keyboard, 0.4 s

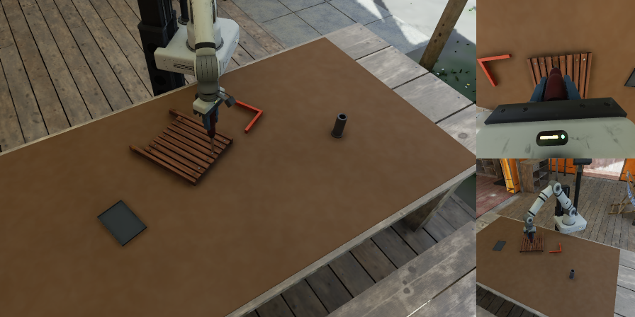R -86 888 859, 0 100 1, -55 0 -84, 34. Base. Camera 1849, 0 78 62, 100 -1 0

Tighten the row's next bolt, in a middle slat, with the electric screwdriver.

> a3 f10 w2 x34
